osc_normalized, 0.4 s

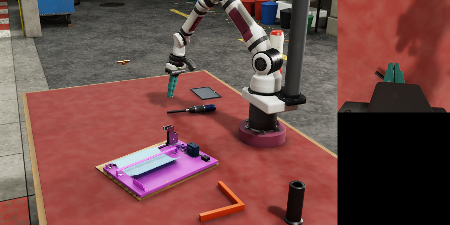R 214 -384 830, 17 -10 -98, -90 -43 -11, 2. Camera 795 1218 1456, -31 -87 -38, -94 34 -2

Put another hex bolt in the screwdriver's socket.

[0.195, 0.144, -0.062, -0.142, 0.034, 0.700, 1.00]
